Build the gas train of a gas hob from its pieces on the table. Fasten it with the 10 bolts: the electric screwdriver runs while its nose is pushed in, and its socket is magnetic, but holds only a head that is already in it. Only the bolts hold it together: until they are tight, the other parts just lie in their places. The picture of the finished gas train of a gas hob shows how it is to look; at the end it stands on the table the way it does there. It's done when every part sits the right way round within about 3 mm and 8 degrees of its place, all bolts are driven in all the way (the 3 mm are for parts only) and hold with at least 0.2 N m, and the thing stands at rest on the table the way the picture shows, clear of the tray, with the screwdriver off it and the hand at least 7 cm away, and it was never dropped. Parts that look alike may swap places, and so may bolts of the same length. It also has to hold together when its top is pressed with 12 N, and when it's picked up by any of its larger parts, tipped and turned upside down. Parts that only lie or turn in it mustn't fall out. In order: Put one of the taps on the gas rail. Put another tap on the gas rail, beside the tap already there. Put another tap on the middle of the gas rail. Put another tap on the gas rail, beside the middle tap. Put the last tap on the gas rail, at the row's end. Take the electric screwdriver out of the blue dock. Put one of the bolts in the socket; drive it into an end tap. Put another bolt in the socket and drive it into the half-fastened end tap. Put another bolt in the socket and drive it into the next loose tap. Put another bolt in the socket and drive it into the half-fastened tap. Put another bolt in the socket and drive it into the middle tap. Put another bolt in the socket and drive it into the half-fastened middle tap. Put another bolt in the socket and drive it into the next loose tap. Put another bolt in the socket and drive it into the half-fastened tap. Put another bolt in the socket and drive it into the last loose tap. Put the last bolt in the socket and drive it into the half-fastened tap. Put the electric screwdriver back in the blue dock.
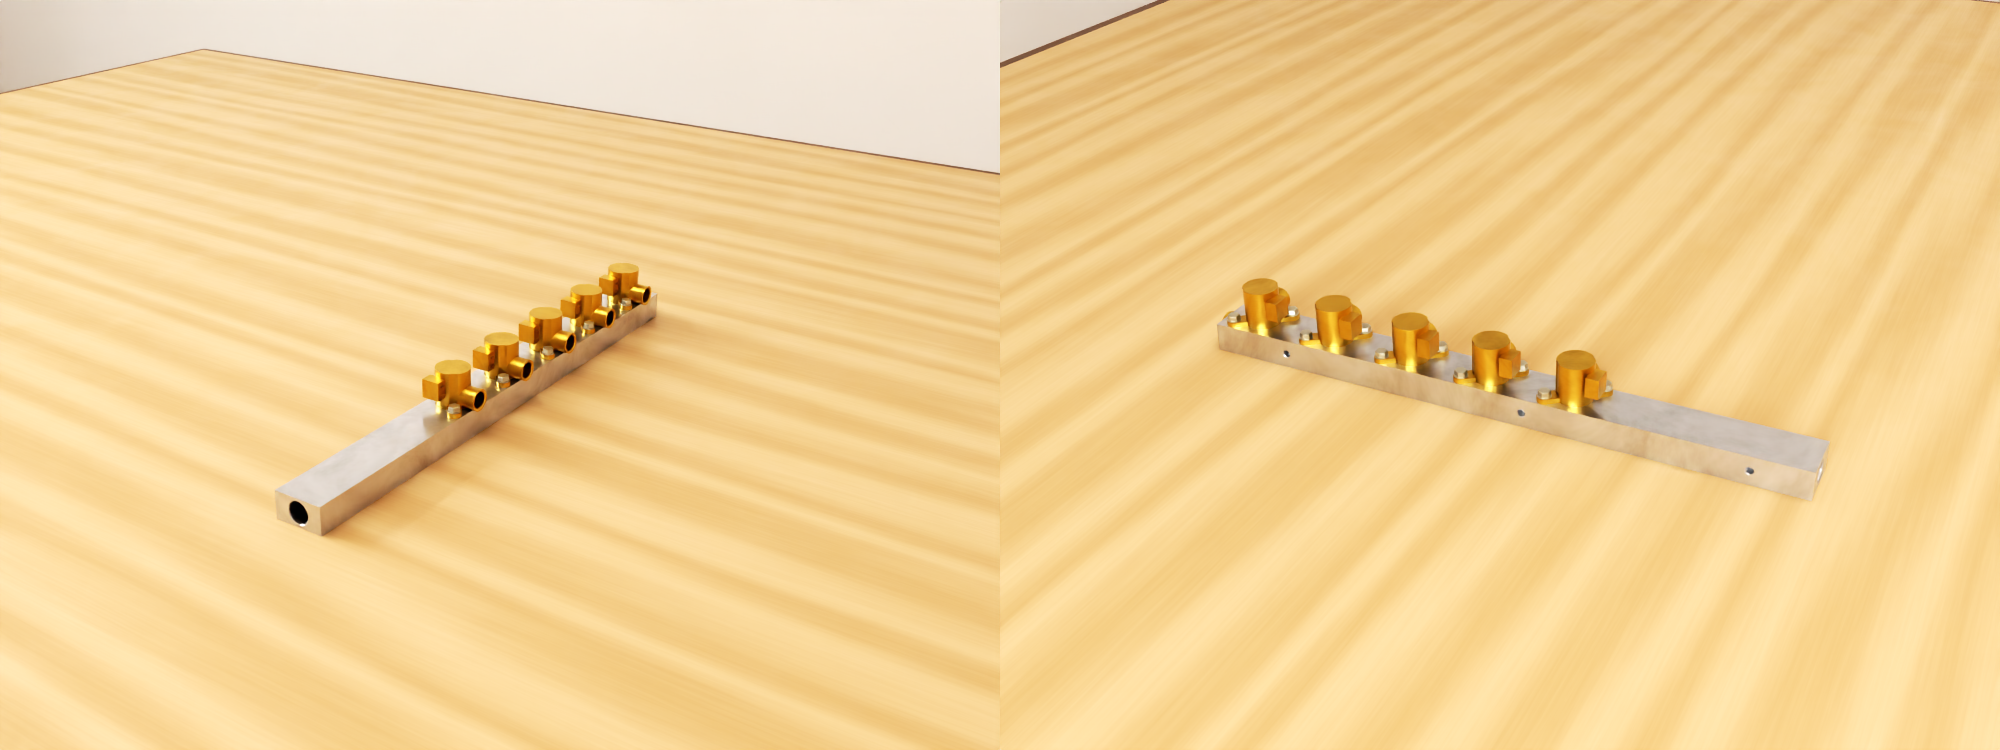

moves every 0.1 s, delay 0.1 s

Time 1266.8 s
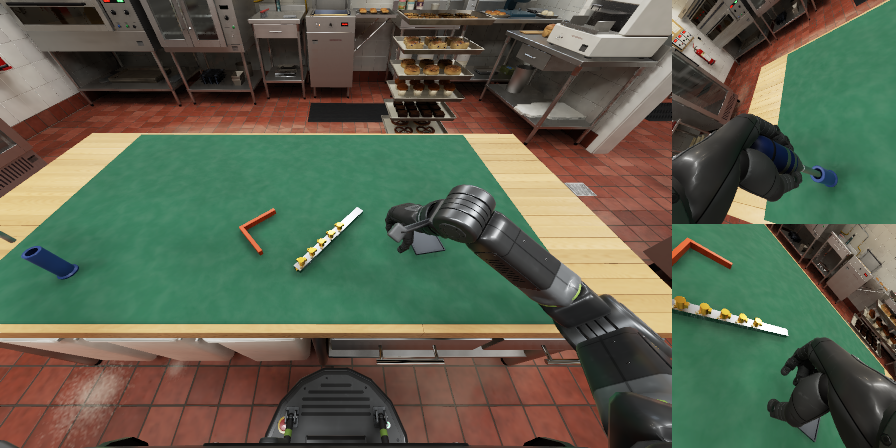C549 R540612333500600500465501594023t515520625i515574626m506543574r490541566l479539559e612595275 L311575325501600501549501413025t519476625i524436626m506437624r490457556l478458551e369558251 E500546

L491515499t500469489
L497515500500499501500
L501512501
L502507500
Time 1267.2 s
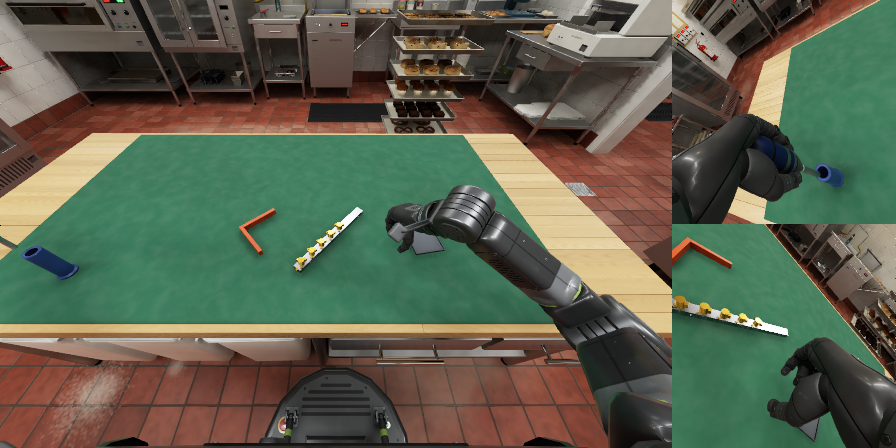C549 R540612333500600500465501594023t515520625i515574626m506543574r490541566l479539559e612595275 L308582325500600501551501414025t519476625i524436626m506437624r490457556l478458551e370560251 E500546

hold
Li497517494
hold
hold
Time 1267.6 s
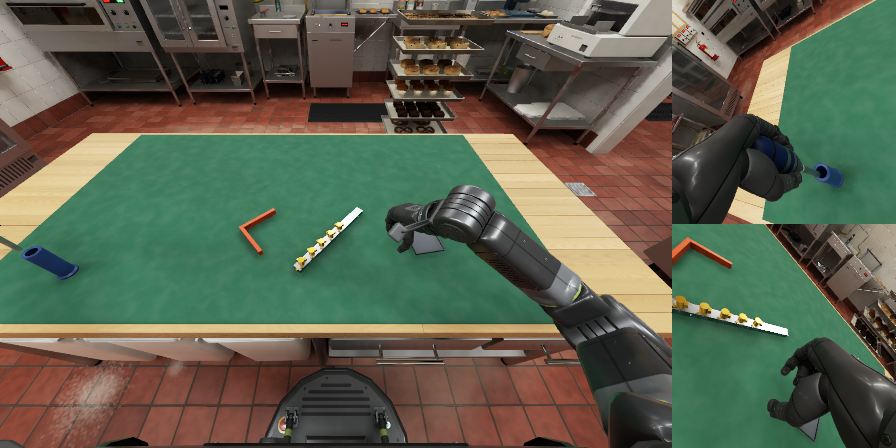C549 R540612333500600500465501594023t515520625i515574626m506543574r490541566l479539559e612595275 L308583325500600501551501414025t519476625i523436626m505437624r490457556l478458551e369560251 E500546

Lt500468489
Lt500468488
Lm500514493
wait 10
L502499499
L502501500
L501504501
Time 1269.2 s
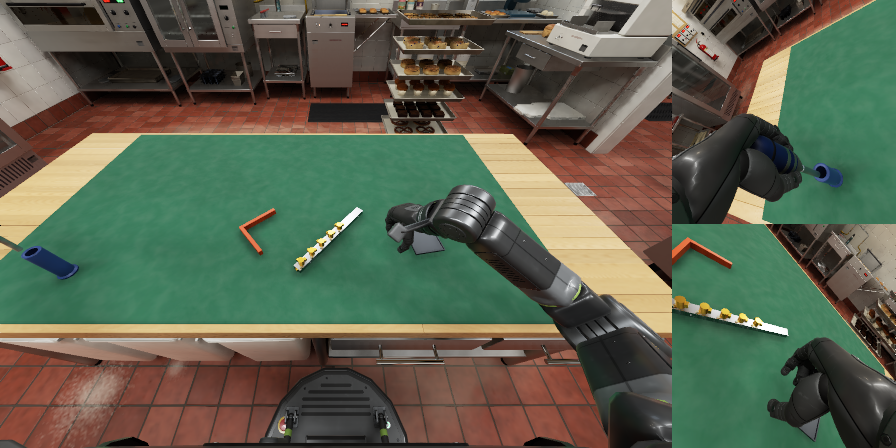C549 R540612333500600500465501594023t515520625i515574626m506543574r490541566l479539559e612595275 L308583325500600501551501414025t519476625i523436626m506437624r490457556l478458551e369561251 E500546

L501508502500500499500
L501514502
L502519502
L502524500
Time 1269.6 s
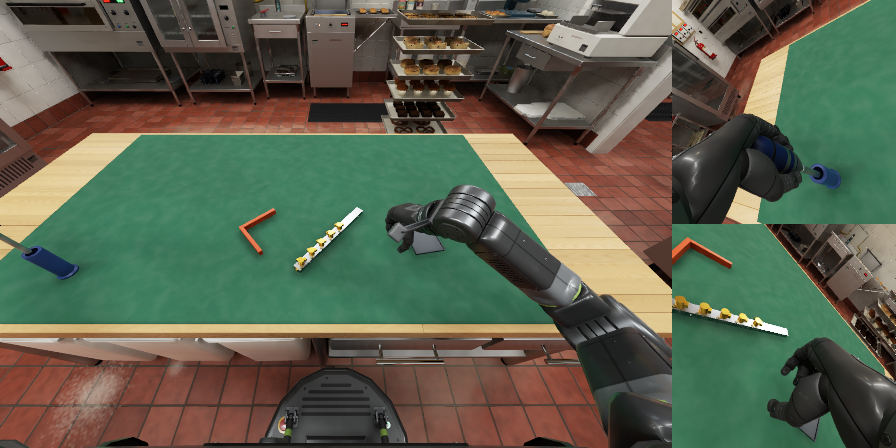C549 R540612333500600500465501594023t515520625i515574626m506543574r490541566l479539559e612595275 L308588326501600501551500414025t519476625i523436626m506437624r490457556l478458551e370562251 E500546

L502526499501500500500
L502526498
L502525498
L502522499
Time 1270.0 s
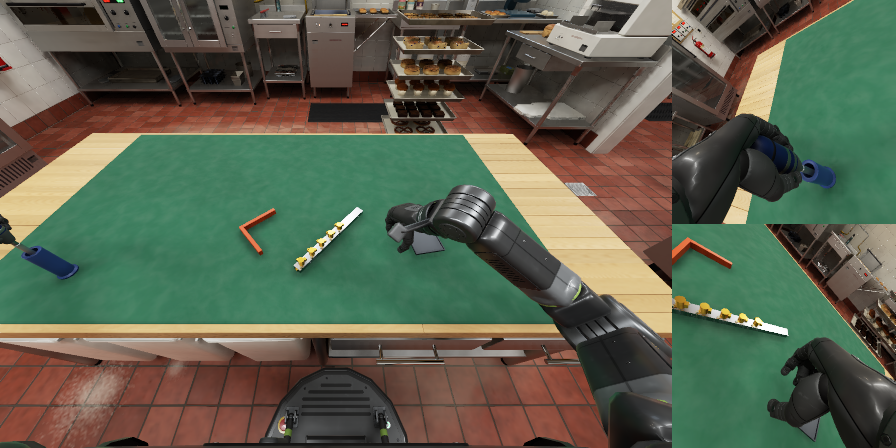C549 R540612333500600500465501594023t515520625i515574626m506543574r490541566l479539559e612595275 L308601326501600501551501414025t519476625i523436626m506437624r490457556l478458551e370567248 E500546

L501520499
L501516499
L501513499
L501510499
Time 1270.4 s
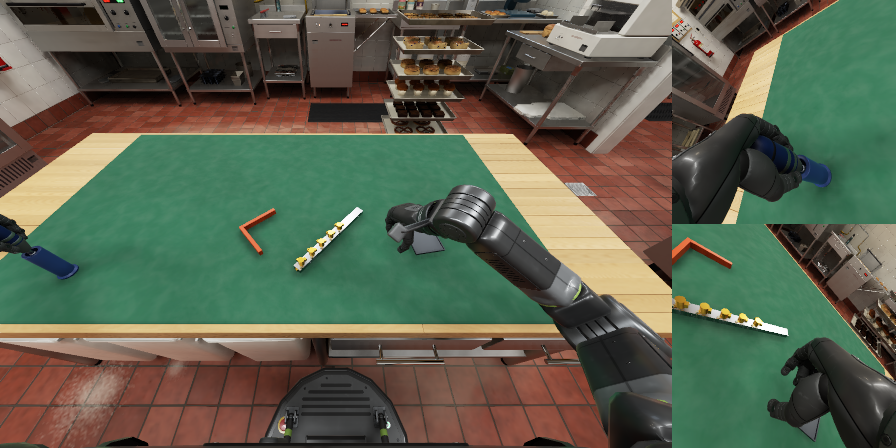C549 R540612333500600500465501594023t515520625i515574626m506543574r490541566l479539559e612595275 L308609326501600501551501414025t519476625i523436626m506437624r490457556l478458551e370570247 E500546

L501507499
L501504500
L502503500t501467488i497518494
Li497518493
